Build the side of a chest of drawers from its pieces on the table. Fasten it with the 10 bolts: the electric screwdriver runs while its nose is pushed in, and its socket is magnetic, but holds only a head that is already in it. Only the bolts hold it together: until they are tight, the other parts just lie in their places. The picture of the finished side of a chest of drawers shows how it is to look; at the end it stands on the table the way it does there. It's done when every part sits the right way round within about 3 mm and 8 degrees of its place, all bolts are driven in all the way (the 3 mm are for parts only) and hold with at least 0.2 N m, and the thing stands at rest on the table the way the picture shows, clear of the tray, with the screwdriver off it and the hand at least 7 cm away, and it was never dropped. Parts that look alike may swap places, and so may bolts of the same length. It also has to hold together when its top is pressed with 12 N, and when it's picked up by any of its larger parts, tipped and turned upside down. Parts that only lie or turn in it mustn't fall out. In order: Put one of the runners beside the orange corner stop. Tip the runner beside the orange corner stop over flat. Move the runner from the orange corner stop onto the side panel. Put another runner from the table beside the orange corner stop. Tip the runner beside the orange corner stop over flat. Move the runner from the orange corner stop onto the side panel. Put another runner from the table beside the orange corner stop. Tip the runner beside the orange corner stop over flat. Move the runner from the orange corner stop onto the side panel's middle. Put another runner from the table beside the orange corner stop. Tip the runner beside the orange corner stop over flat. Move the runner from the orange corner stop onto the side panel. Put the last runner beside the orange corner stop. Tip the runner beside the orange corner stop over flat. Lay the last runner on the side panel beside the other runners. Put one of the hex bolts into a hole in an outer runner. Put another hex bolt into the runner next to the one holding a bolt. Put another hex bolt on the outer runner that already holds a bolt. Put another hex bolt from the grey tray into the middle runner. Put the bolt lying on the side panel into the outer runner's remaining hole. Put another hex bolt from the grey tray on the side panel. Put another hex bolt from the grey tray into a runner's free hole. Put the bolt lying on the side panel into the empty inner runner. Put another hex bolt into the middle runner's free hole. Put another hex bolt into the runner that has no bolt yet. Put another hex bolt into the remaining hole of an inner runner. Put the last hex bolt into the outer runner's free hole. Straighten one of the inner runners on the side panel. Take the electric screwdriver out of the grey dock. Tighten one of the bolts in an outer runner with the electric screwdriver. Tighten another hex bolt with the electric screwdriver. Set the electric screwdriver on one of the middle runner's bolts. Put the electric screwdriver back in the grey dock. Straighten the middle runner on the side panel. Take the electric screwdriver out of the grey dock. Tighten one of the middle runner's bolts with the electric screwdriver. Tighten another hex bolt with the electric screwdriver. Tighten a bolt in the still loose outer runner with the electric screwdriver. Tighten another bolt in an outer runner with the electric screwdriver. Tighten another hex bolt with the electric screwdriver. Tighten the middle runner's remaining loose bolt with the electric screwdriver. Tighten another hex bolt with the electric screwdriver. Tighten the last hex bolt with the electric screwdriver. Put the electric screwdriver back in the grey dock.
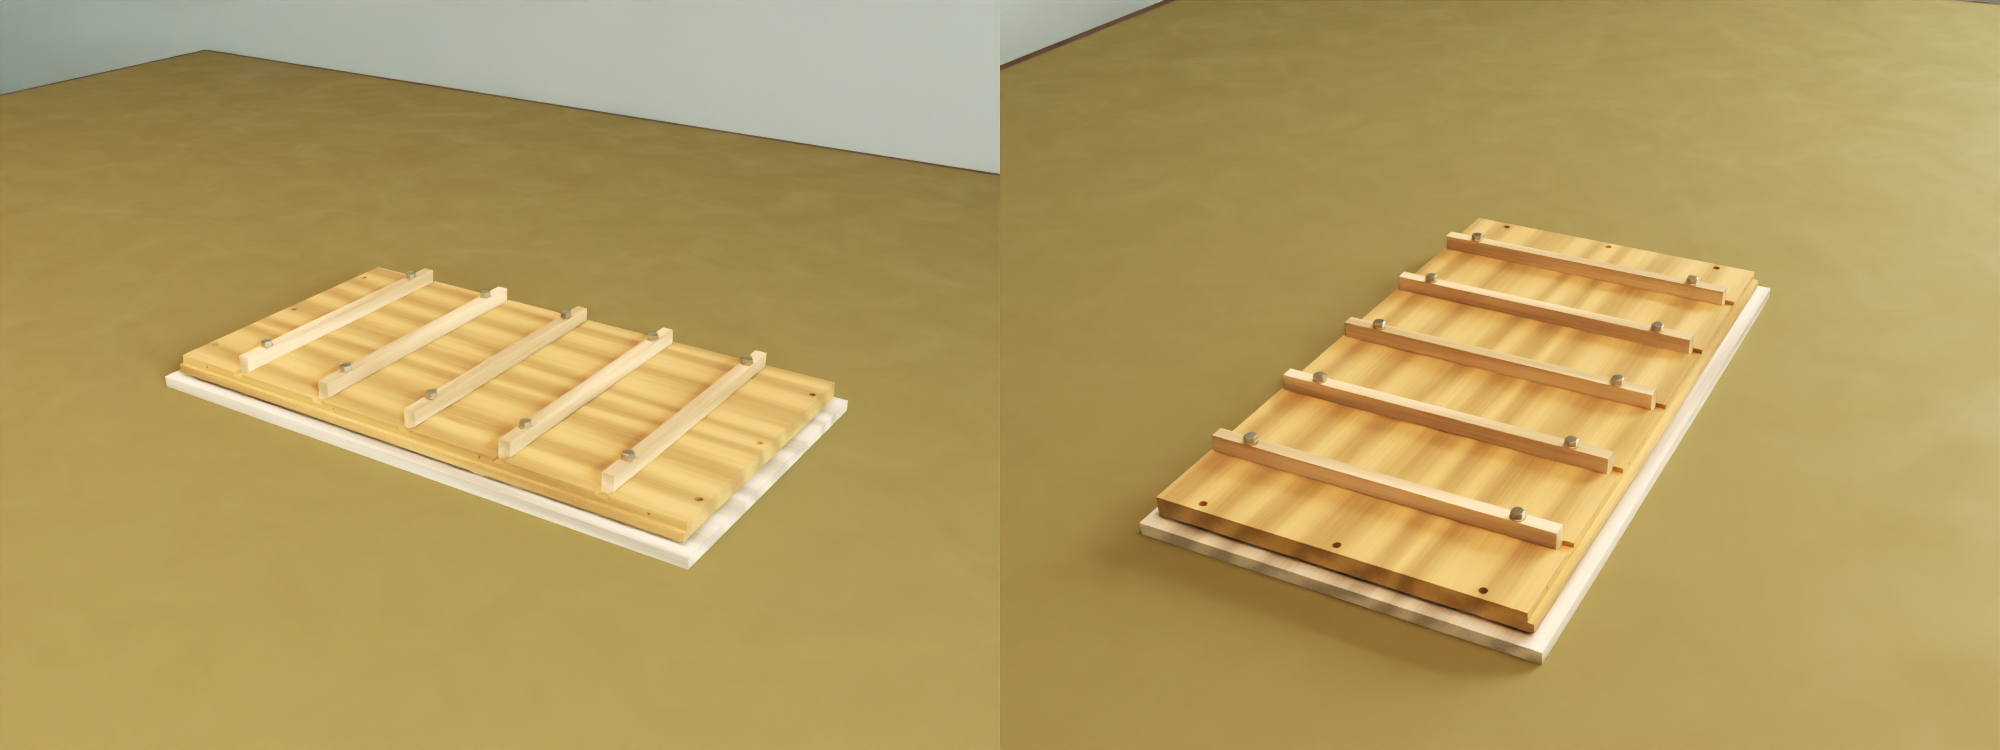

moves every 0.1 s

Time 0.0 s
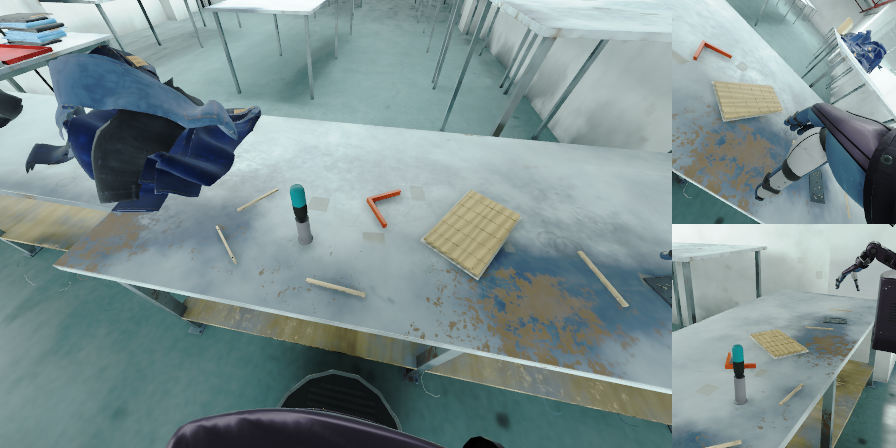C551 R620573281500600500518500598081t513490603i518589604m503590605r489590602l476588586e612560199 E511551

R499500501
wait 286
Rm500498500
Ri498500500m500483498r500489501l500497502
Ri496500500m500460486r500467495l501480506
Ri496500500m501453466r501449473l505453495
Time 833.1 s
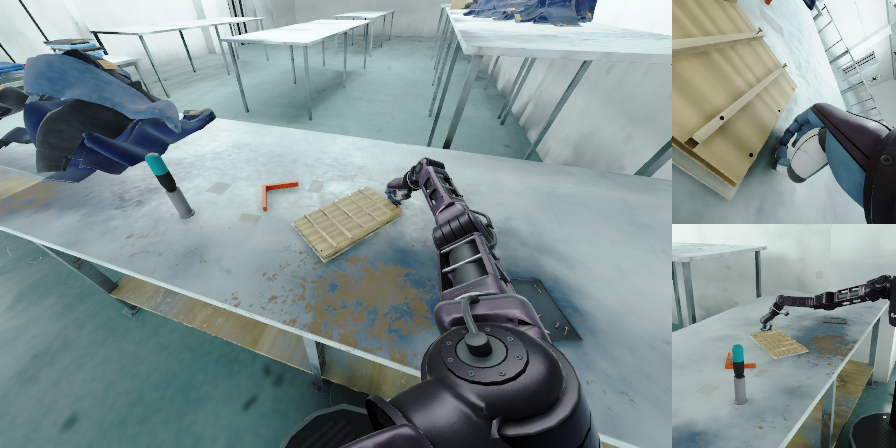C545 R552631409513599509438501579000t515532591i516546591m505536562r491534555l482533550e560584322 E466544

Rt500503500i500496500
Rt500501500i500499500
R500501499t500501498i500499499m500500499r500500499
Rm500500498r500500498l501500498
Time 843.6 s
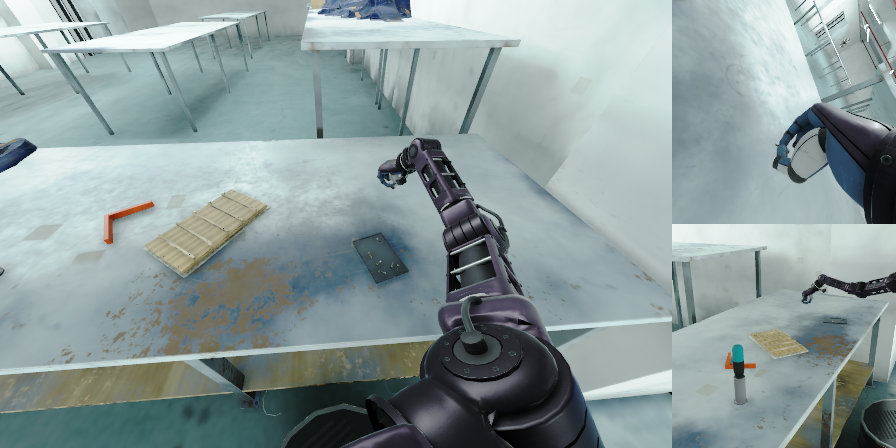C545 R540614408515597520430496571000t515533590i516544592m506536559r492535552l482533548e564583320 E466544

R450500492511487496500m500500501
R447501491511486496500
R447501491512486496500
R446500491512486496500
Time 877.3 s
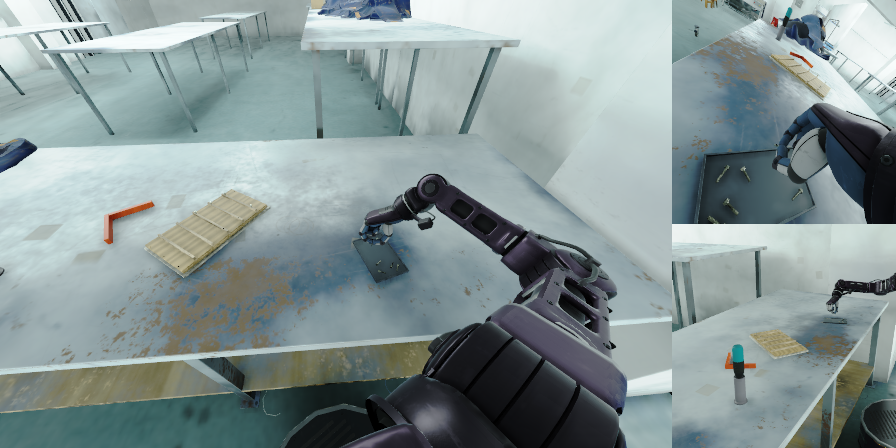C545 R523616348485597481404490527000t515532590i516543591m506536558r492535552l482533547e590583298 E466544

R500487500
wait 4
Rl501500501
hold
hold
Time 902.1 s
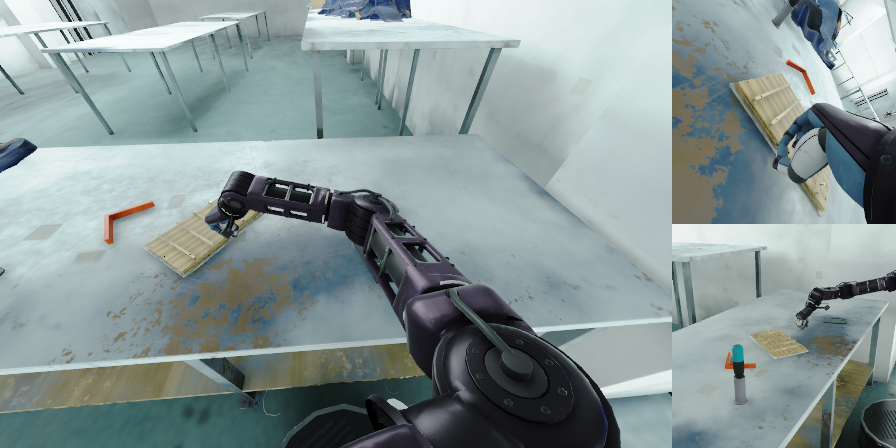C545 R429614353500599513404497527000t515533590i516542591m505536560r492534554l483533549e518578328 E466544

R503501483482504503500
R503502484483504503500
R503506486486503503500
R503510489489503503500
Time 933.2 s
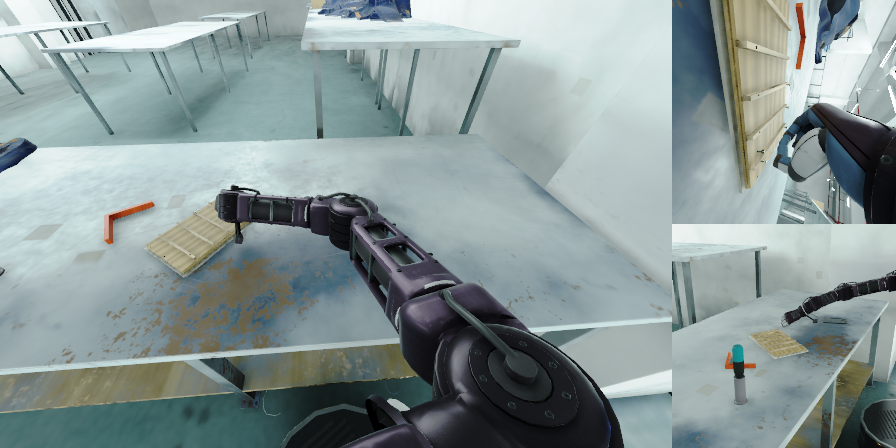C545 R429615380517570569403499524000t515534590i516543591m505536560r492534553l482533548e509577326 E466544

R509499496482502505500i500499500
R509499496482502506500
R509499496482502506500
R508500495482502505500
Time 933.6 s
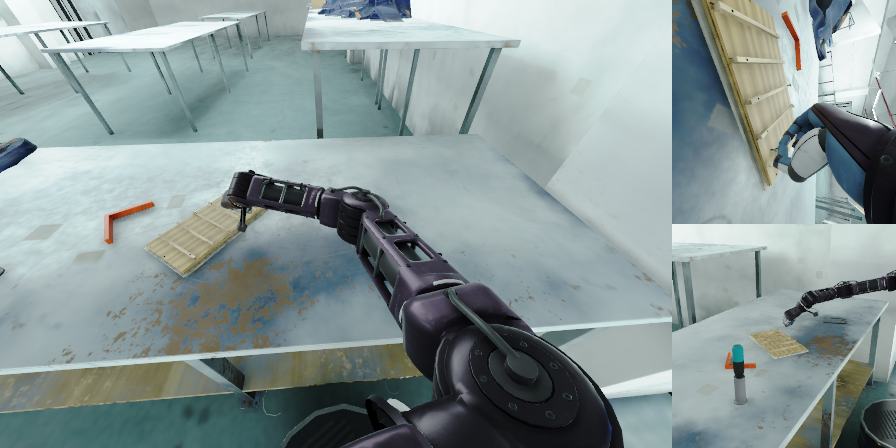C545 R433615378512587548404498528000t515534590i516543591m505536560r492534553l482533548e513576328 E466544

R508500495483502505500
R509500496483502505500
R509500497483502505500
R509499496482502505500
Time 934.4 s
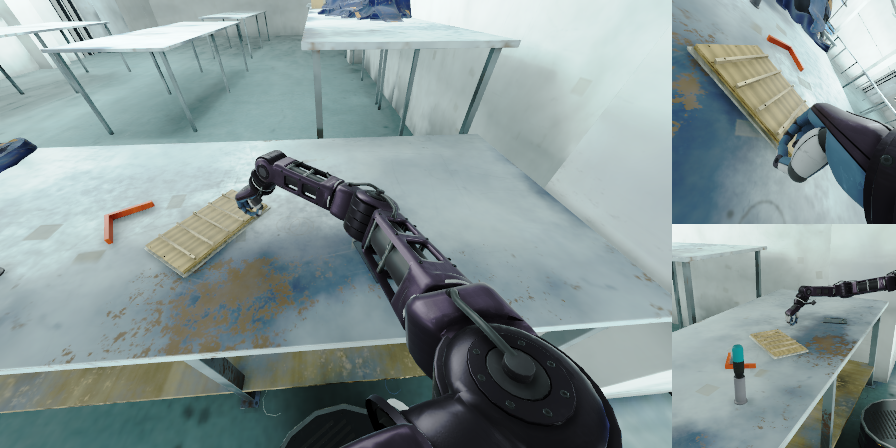C545 R439616374499600501406499533000t515534590i516542591m505536560r492534553l482533548e517576329 E466544

R507502496484501505500
R506506496488501503500
R505511497492501502500
R503516499
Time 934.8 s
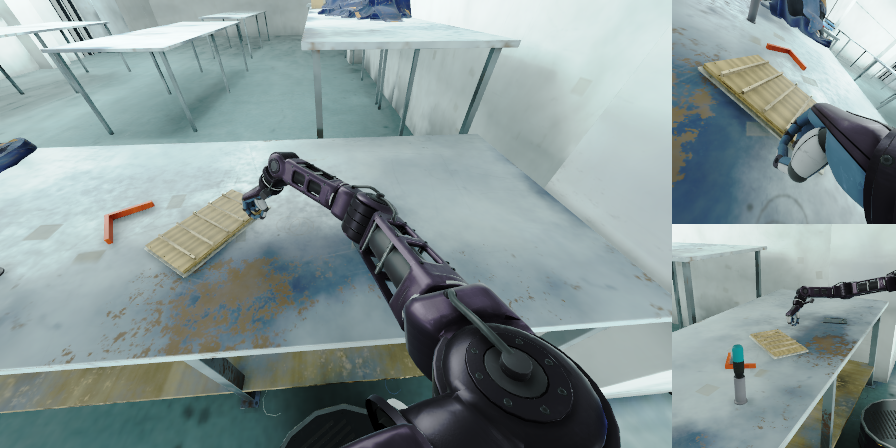C545 R442618372493598481406500535000t515534590i516542591m505536560r492534553l482533548e516577328 E466544

R501519500
R500519499500500500500
R499519499
R499517499500500500500
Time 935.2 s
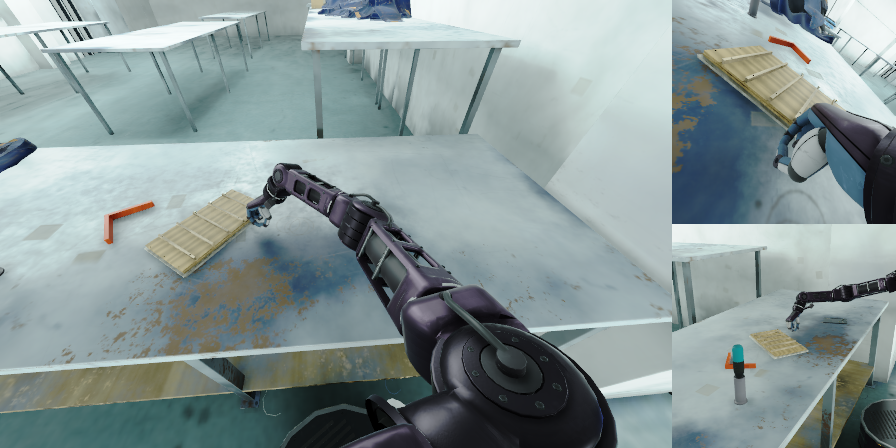C545 R443626372492597479406500535000t515534590i516542591m505536560r492534553l482533548e514581326 E466544

R500514499
R500509498
R500505499
hold
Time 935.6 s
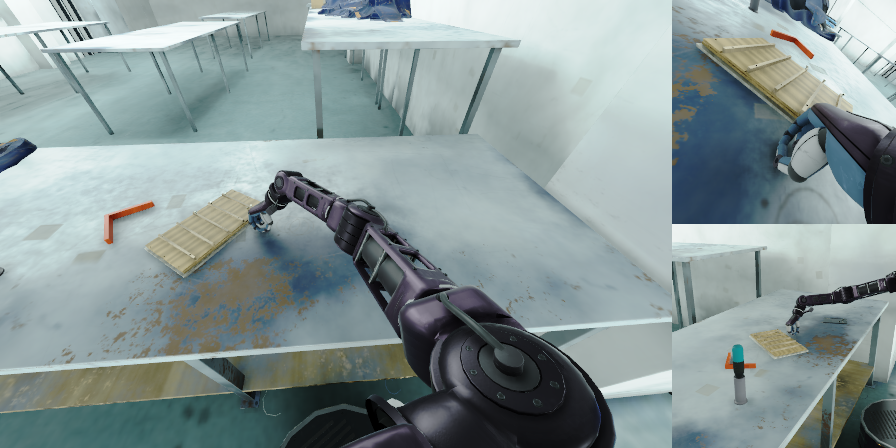C545 R443631372492597478406500535000t515534590i516542591m505536560r492534553l482533548e512582325 E466544

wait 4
Rt500501500i500501500
Rt500497500i499505500m500500501r500500501l500500501
Rt500493500i499509500m500500503r500500502l500500502
Rt500493500i499508500r500500502
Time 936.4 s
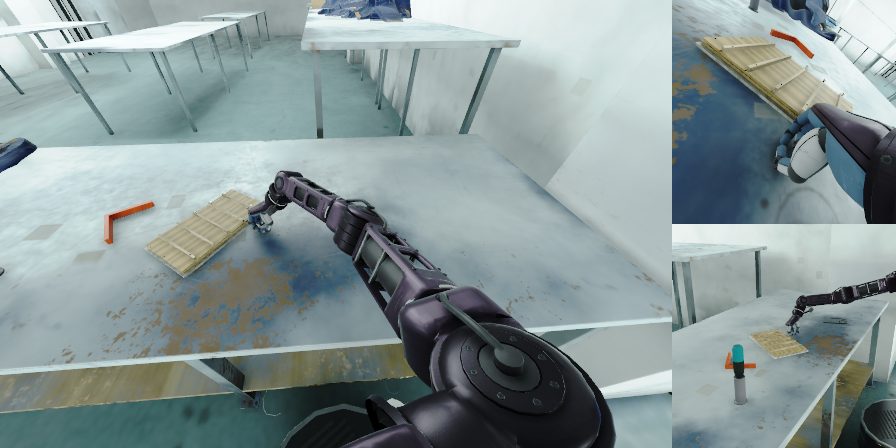C545 R443631372492597478406500535000t515533590i516546591m505536560r492534554l482533548e512582325 E466544

hold
hold
hold
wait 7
R500498499
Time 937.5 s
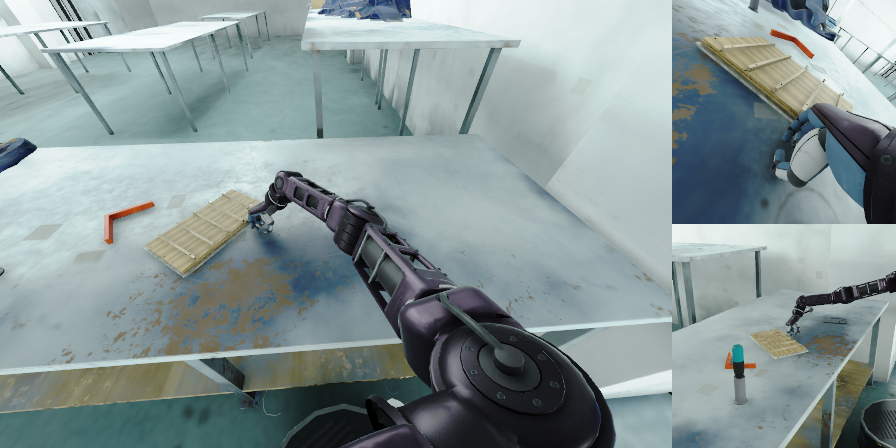C545 R443631372492597478406500535005t514527590i515552591m505536562r492534555l482533550e512582325 E466544

R501495500
R502492502t500503500i500499500
R504491505t501506498i501495498m500500498r500500499l500500499
R506491508t501510496i502491496m500500497r500500497l500500498
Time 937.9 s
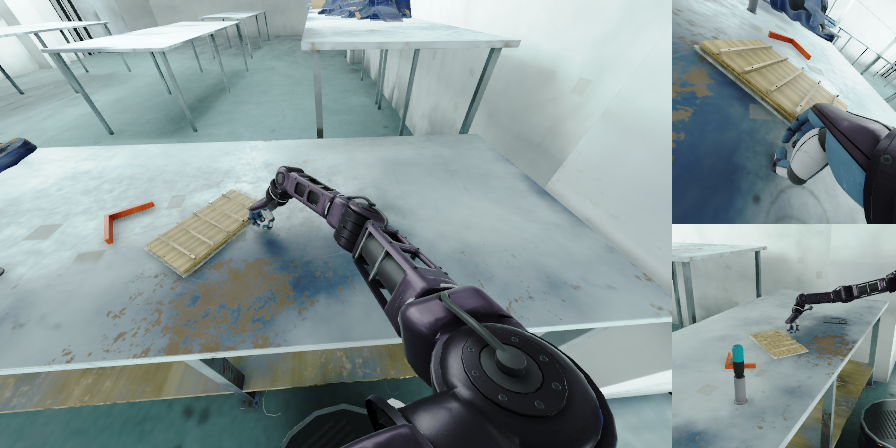C545 R443629374492597478406500535001t515529590i515550591m505536562r492534555l482533550e512581326 E466544

R507491509t501511495i502490495l501500498
R506492507t499496502i499503502m500500502r500500502l500500501
R503495503r500500502
Rm500500502
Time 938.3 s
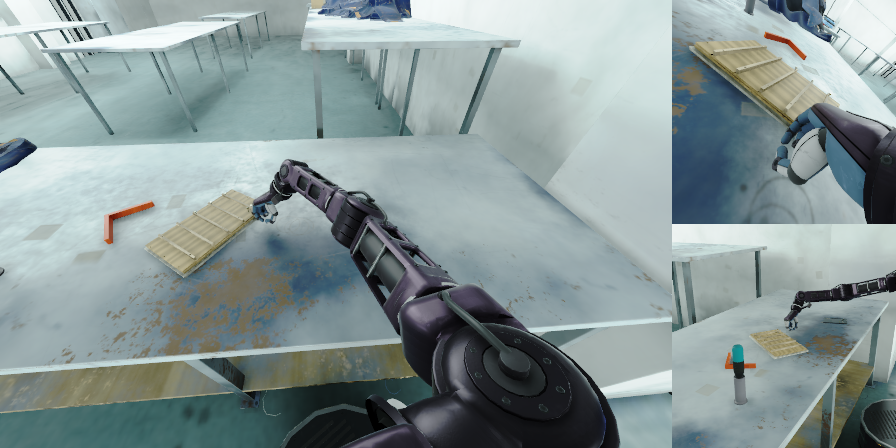C545 R446626377492597478406500535000t514530590i515549591m505536562r492534555l482533550e511578326 E466544

Rr500500501
hold
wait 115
R500496498
R500493498
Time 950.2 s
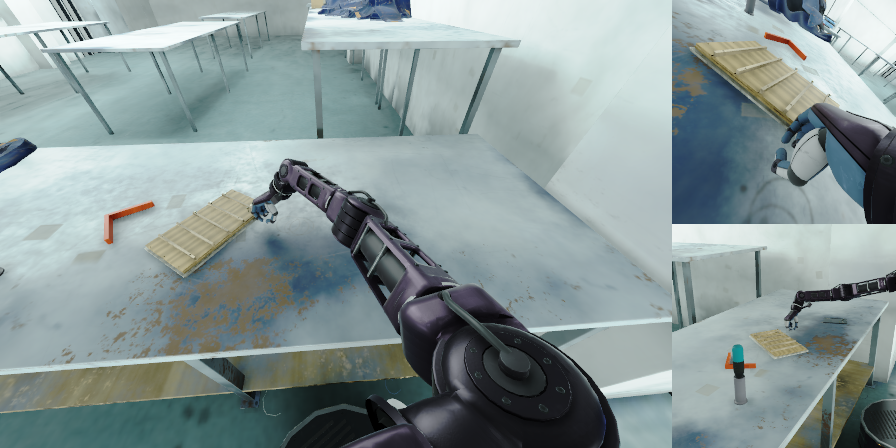C545 R446625377492597478406500535002t514529591i515550591m505536562r492533556l482533550e512578327 E466544

R500488499
R500483499
R499478499
R499477499e504487505
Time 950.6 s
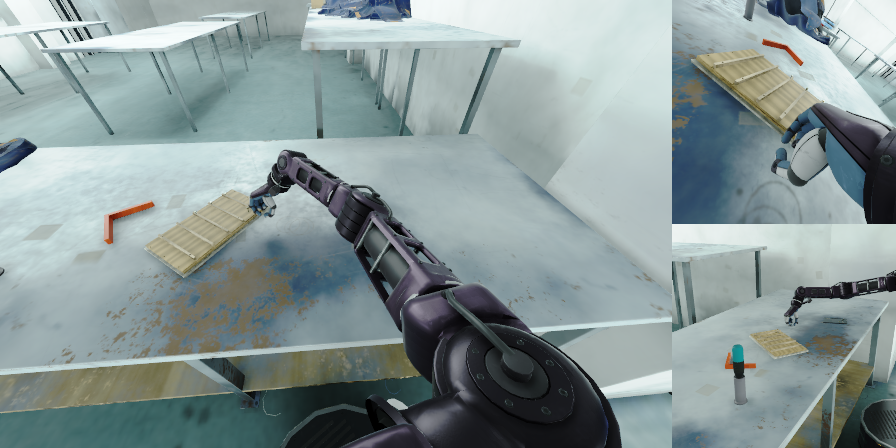C545 R446618377492597478406500535002t514529591i515550591m505536562r492533556l482533550e513576328 E466544

R499479500
R500483500
R500490499
R500496499
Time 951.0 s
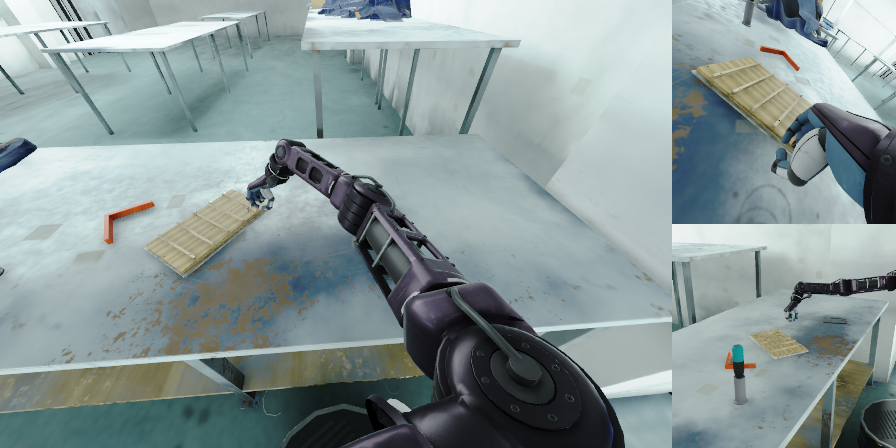C545 R446613377492597478406500535002t514529591i515550591m505536562r492533556l482533550e514572329 E466544

hold
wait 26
Ri500501500
R506499496500501500500t501499500
R516500492500503500500
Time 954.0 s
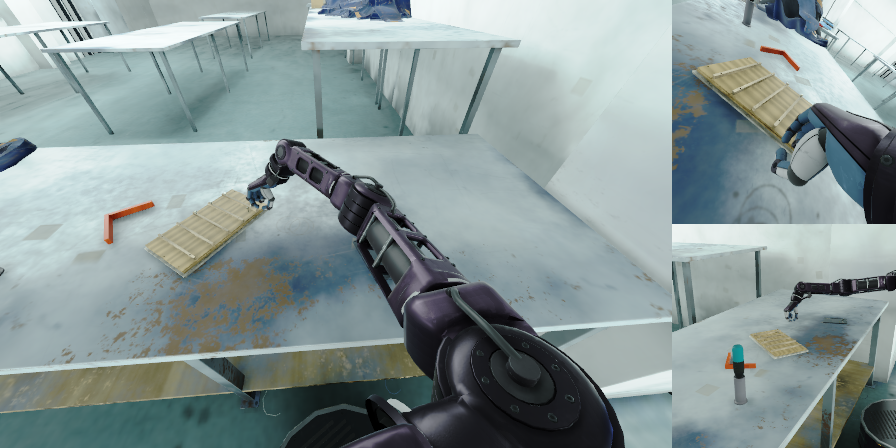C545 R446613377492597478407501536003t514528591i515551591m505536562r492533556l482533550e516573329 E466544

R526500488501506500500t500499500
R531500486501507500500
R536501484500508499500
R541501482500509499500
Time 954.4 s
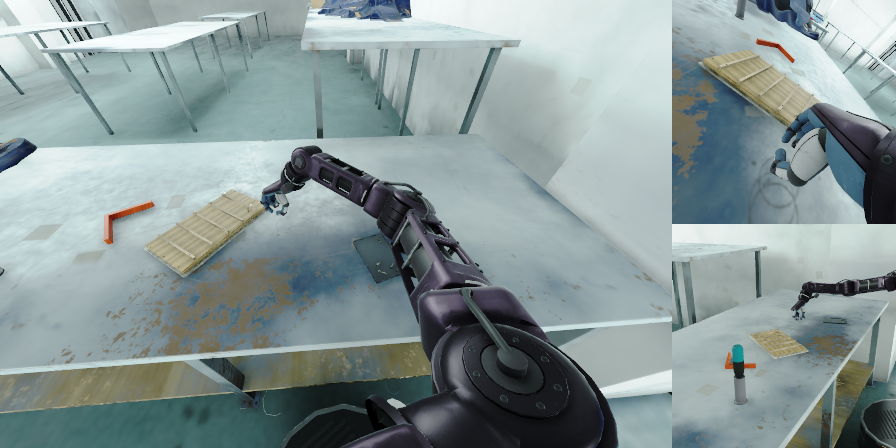C545 R457613373491598481410500543003t515527591i515551591m505536562r492533556l482533550e536577329 E466544

R545500482500509499500
R548499483500510500500
R548499482500510499500
R546499480500510499500
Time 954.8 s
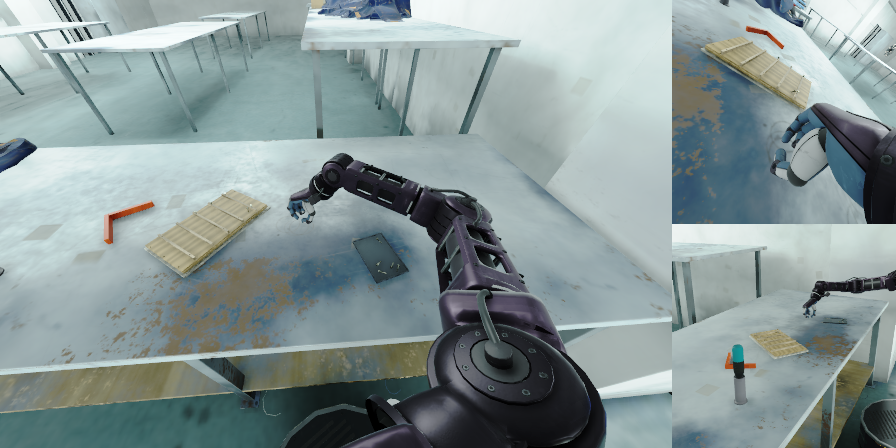C545 R478613365489598483418501557003t514527591i515551591m505536562r492533556l482533550e559576324 E466544

R545499480500509499500
R546501483500509499500
R548502483500510499500
R549502482501510499500
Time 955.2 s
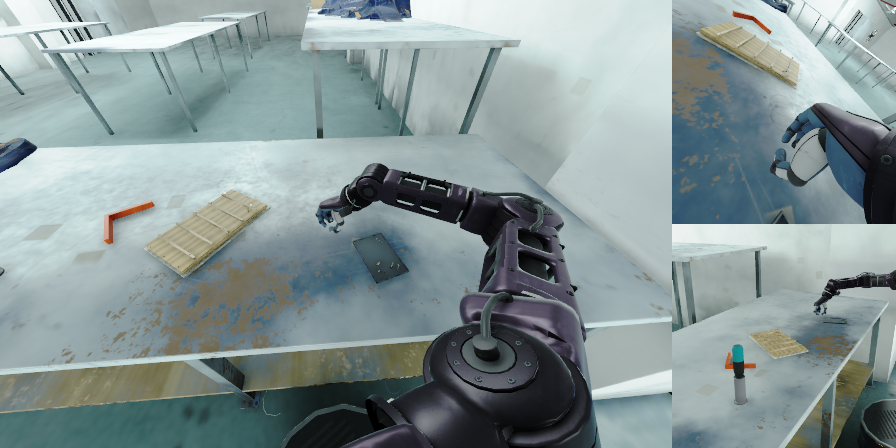C545 R495614358488598485426501567003t514527591i515551591m505536562r492533556l482533550e579569315 E466544

R548501481501510499500
R547502481500510499500
R545502481500509500500
R542503482500509499500
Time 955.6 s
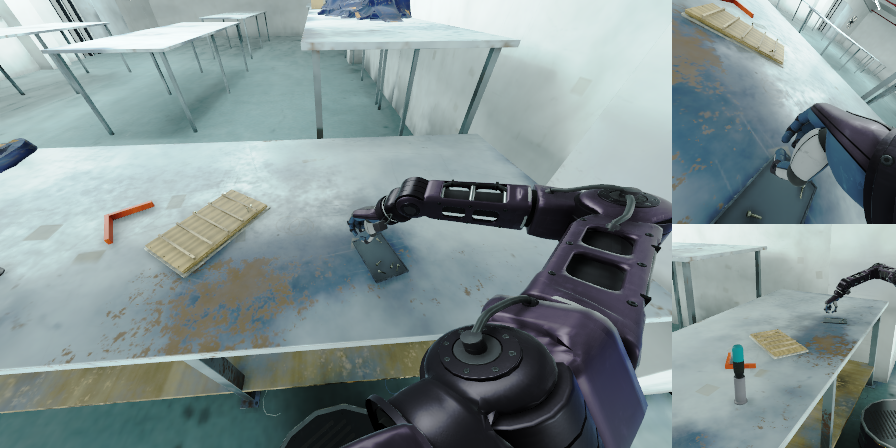C545 R518615350487599489437500578003t514527591i515551591m505536562r492533556l482533550e593554302 E466544

R538504484500508499500e516472473
R532506487500507499500
R525509490500506500500
R518513492500504499500
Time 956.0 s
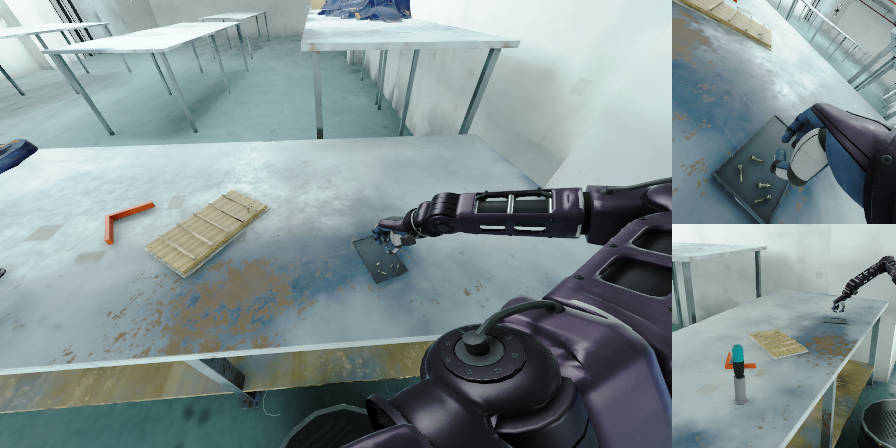C545 R532618345486599491446500584003t514527591i515551591m505536562r492533556l482533550e598545292 E466544

R509514495
R503516498
R500515499500500500500
R499512500
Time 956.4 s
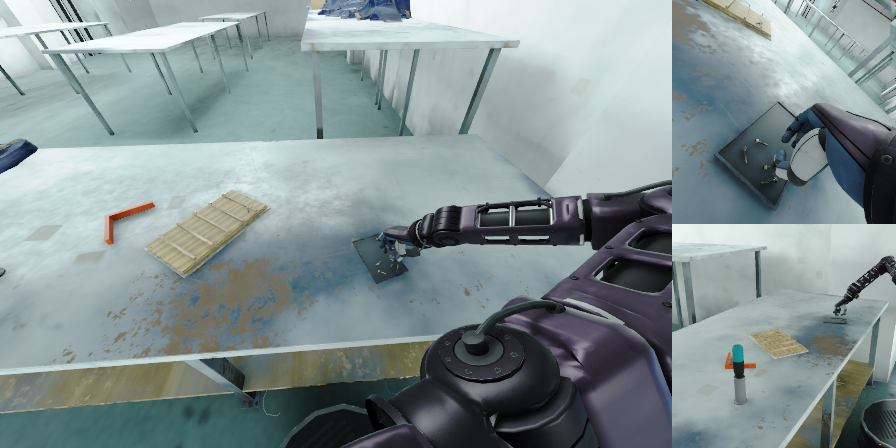C545 R535624343487599491447501585003t514527591i515551591m505536562r492533556l482533550e598546292 E466544

R499507500
hold
hold
R499500500
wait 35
R498500499
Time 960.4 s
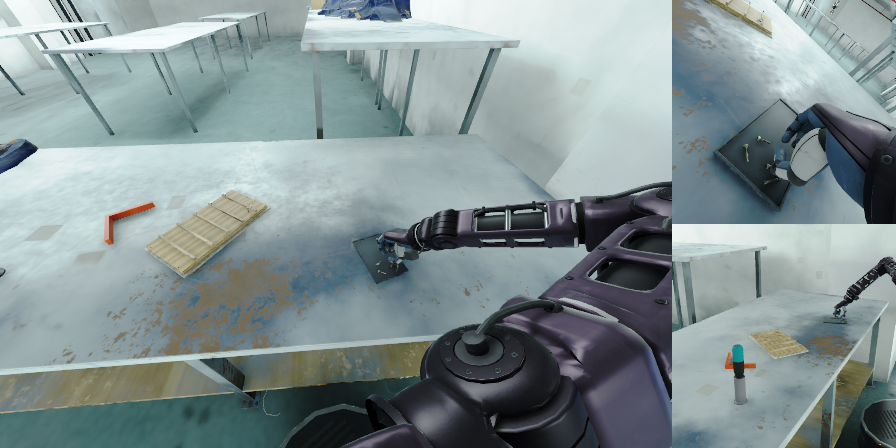C545 R534626344487599491448501585003t514527591i515551591m505536562r492533556l482533550e598547293 E466544

R496502499
R493503498500499500500
R491505497500497500500
R490506496500497500500
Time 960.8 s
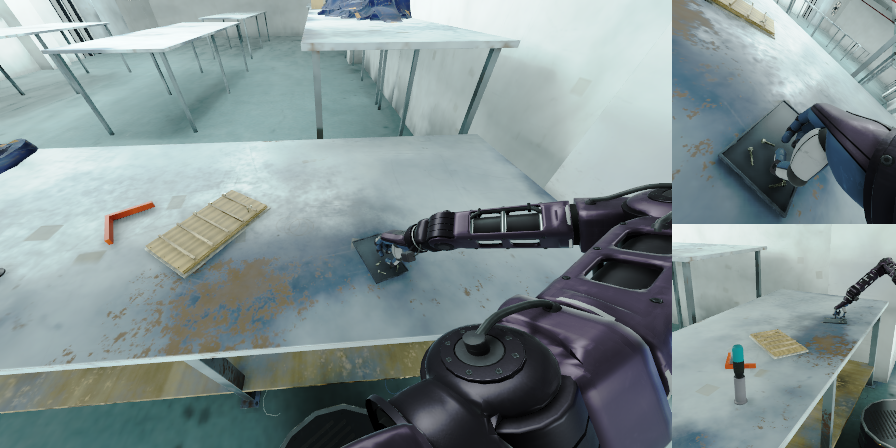C545 R532627343487599491446501584003t514527591i515551591m505536562r492533556l482533550e597549294 E466544

R491506496500497500500
R492506497
R495506498
R497505499
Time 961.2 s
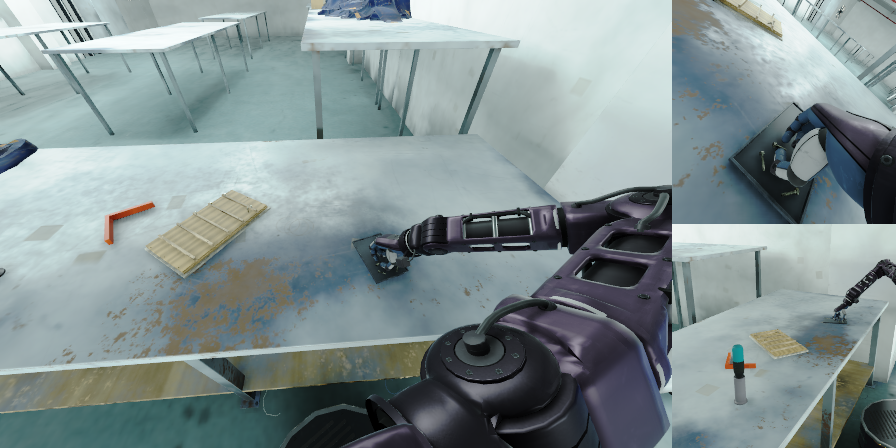C545 R529630342487599490444501583003t514527591i515551591m505536562r492533556l482533550e597551296 E466544

R499504499
R499503499
hold
hold
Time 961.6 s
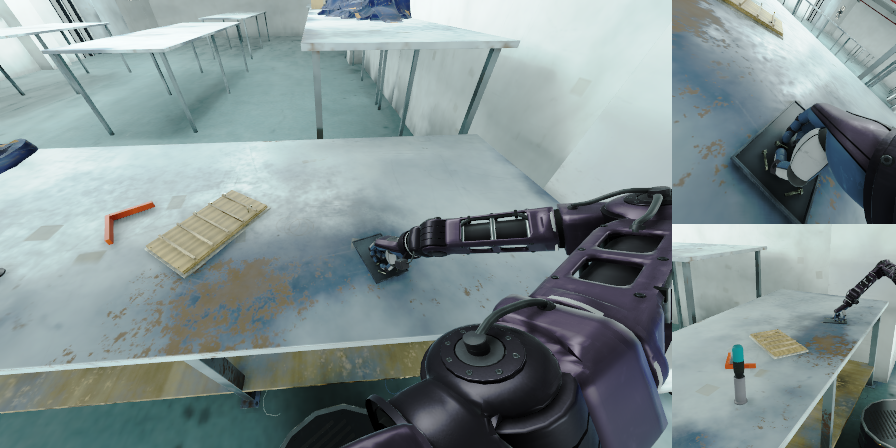C545 R529631342487599491444500583003t514528590i515551591m505536562r492533556l482533550e596552297 E466544

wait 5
Rt500504501i500496501
hold
Rt500504500i500495500
Rt500503500i501495500
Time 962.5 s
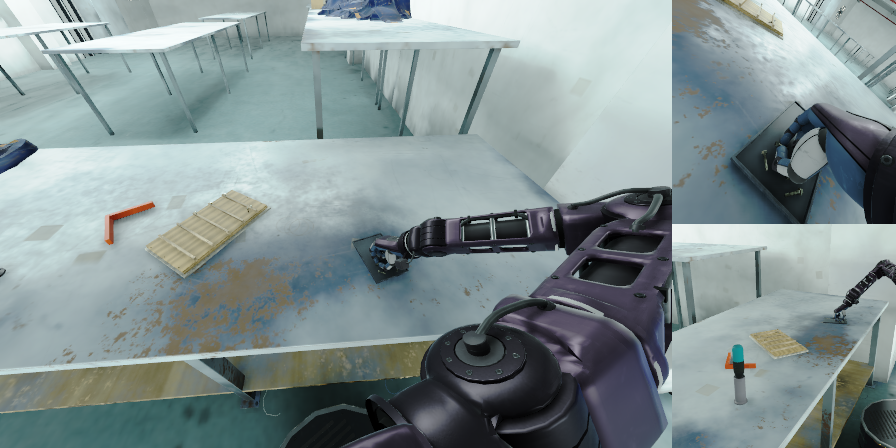C545 R529631342487599491444500583000t514531590i515547592m505536562r492533556l482533550e596552297 E466544

Rt500503500i501495500
Rt500503500
Rt500500499i500499499r500500499
Ri500499498m500500498r500500498l501500498
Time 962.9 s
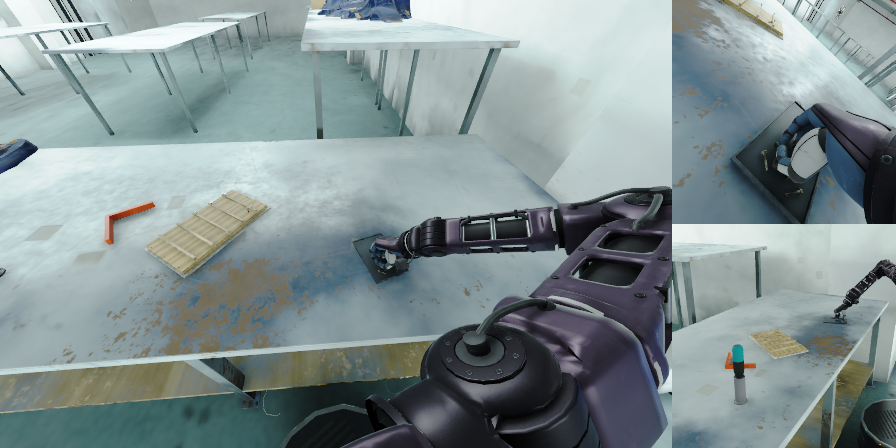C545 R529631342487599491444500583000t514533591i516544592m505536562r492533556l482533550e596552297 E466544

Rr500500497
Rt500502499i500497499m500500497l500500498
Rt501503500r500501498l500500498
Rm500500498
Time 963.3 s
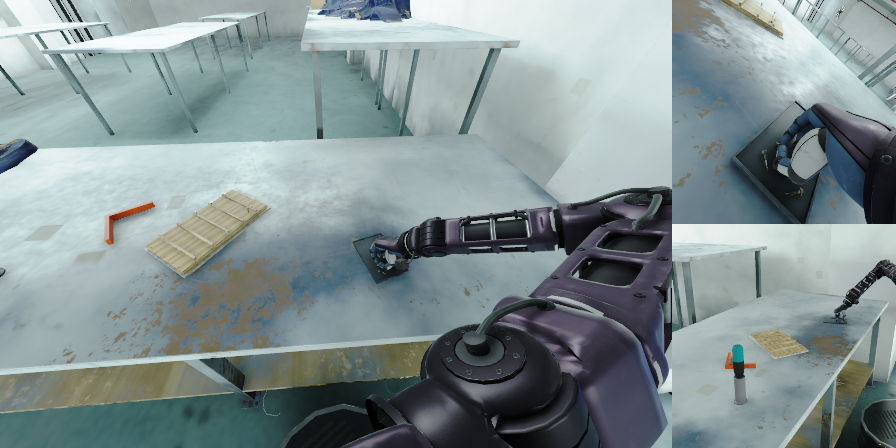C545 R529631342487599490444500583000t514533590i516543591m506536559r492534552l482533547e596552297 E466544

R500499499t501502500i500498500r500501499
R499496499
R499491499e500492499
R499483499
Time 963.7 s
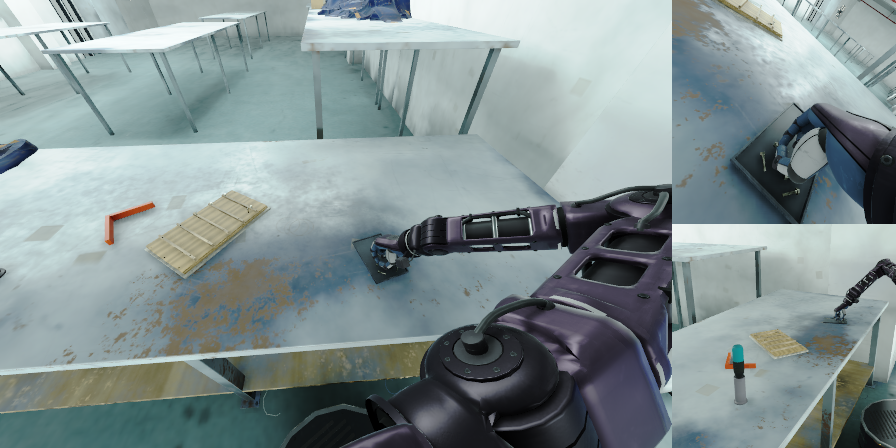C545 R529629341487599490444501583000t515532591i516543592m506536558r492535552l482533546e596551296 E466544

R499476499i500499499
R499472500l500500501
R500473500
R499478500500499500500
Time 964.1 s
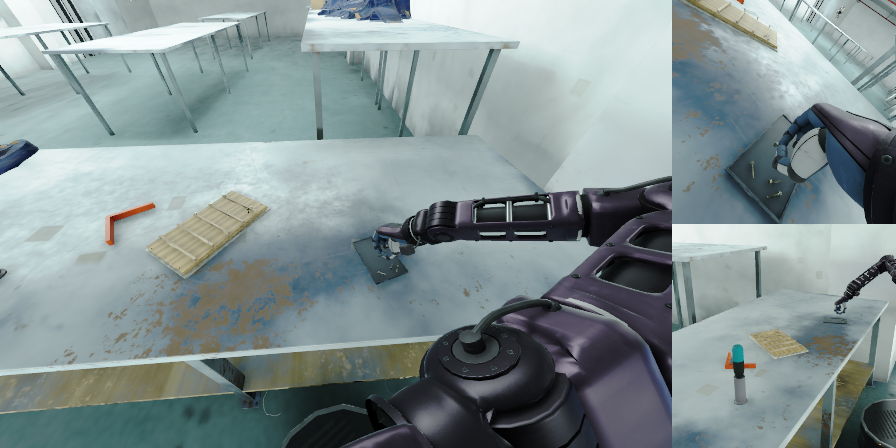C545 R529620341487599491444500583000t515533591i516543592m506536558r492535552l482533547e598545293 E466544

R499484500
hold
Rr500500501
Rm500500501
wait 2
